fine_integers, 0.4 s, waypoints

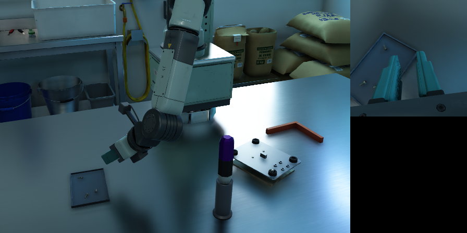R 323 -365 837, -62 -46 -63, -60 80 0, 24. Camera 1160 -483 1364, -84 30 -44, 34 94 -1
32263,-36499,83653,7274,-21600,3391,2417

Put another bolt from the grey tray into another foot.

29635,-44148,79927,10723,-17997,6723,2417
